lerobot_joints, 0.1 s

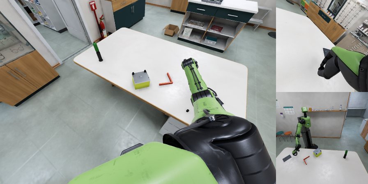R joints 27 42 55 -95 97, 424 -618 873, 0 0 -100, -52 -85 0, 4, tips 15 34 124, 15 63 125, 6 45 63, -10 43 55. Torso joints 762. Base. Head -22 56. Camera 116 -27 1505, 52 -21 -83, -38 -93 0
{"j1.pos": 27.2, "j2.pos": 41.9, "j3.pos": 54.9, "j4.pos": -95.1, "j5.pos": 97.2, "grip.pos": 5, "thumb_x.pos": 15.1, "thumb_y.pos": 34.4, "thumb_z.pos": 124.0, "index_x.pos": 15.3, "index_y.pos": 62.6, "index_z.pos": 124.8, "middle_x.pos": 6.1, "middle_y.pos": 45.0, "middle_z.pos": 62.7, "ring_x.pos": -10.0, "ring_y.pos": 42.8, "ring_z.pos": 55.4, "t1.pos": 762.1, "forward.pos": 0.0, "left.pos": 0.0, "turn_left.pos": 0.0, "pan.pos": -22.1, "tilt.pos": 56.0}

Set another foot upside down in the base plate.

{"j1.pos": 26.9, "j2.pos": 42.4, "j3.pos": 58.0, "j4.pos": -92.2, "j5.pos": 90.1, "grip.pos": 0, "thumb_x.pos": 16.0, "thumb_y.pos": 40.8, "thumb_z.pos": 122.4, "index_x.pos": 16.3, "index_y.pos": 55.6, "index_z.pos": 122.8, "middle_x.pos": 6.0, "middle_y.pos": 45.1, "middle_z.pos": 62.6, "ring_x.pos": -10.0, "ring_y.pos": 42.5, "ring_z.pos": 55.6, "t1.pos": 762.1, "forward.pos": 0.0, "left.pos": 0.0, "turn_left.pos": 0.0, "pan.pos": -22.0, "tilt.pos": 55.8}
